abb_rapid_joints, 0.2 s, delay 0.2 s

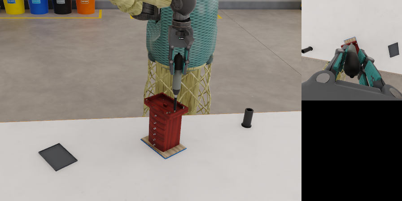R joints 119 30 70 98 -66 -83 57, 738 -43 393, 1 0 -100, 10 -100 0, 30. Torso joints 662. Base. Camera 1823 -93 854, -87 -4 -49, -6 100 3
MoveAbsJ [119.4,29.9,70.4,98.3,-66.1,-82.7,56.8], vmax, fine, tool0;
g_MoveTo 29.9;
Set_torso [662.4];
Set_base [0.0,0.0,0.0];

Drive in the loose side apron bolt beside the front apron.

MoveAbsJ [119.6,29.4,70.4,97.2,-65.6,-83.2,56.3], vmax, fine, tool0;
g_MoveTo 0.0;
Set_base [-0.1,0.0,0.0];
